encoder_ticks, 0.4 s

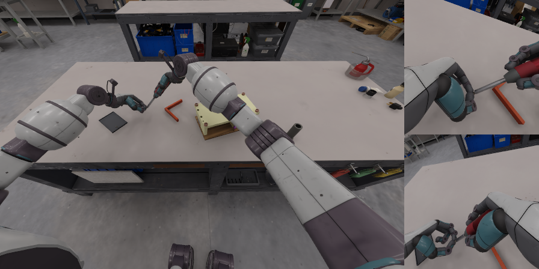R joints 86 -1 -55 69 58 -66 61, 790 334 139, -40 62 -67, 91 22 -34, 21, tips 19 35 153, 34 77 155, 9 77 154. L joints 46 59 -19 97 73 -56 58, 737 411 53, 5 -71 -70, -85 -40 34, 0, tips 24 -50 133, 28 -66 135, 9 -55 85. Torso joints 417. Base. Head 8 54. Camera 216 10 599, 58 8 -81, 14 -99 0
3032,2037,1427,2834,2702,1299,2740,21,19,35,153,34,77,155,9,77,154,2566,2724,1837,3147,2877,1414,2705,0,24,-50,133,28,-66,135,9,-55,85,417,0,0,2048,2139,2662

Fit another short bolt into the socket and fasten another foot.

3032,2037,1426,2836,2701,1299,2741,7,24,62,144,31,63,151,9,69,151,2569,2721,1835,3146,2874,1414,2705,0,24,-52,132,28,-64,134,9,-55,85,417,0,0,2048,2138,2662
